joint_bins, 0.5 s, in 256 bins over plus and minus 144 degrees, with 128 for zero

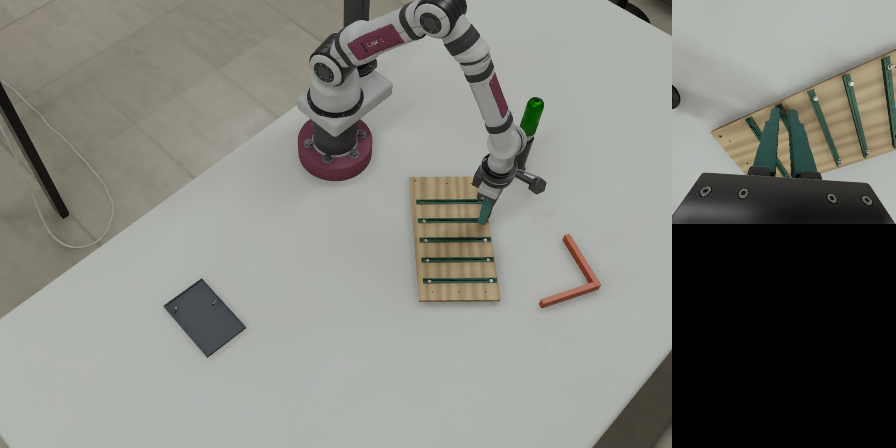R joints -12 38 111 -9 36 168, 369 80 41, 0 0 -100, 27 -96 0, 11. Camera 769 -769 1345, -39 39 -83, 71 71 0

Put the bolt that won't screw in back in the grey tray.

128 129 128 128 127 128 35
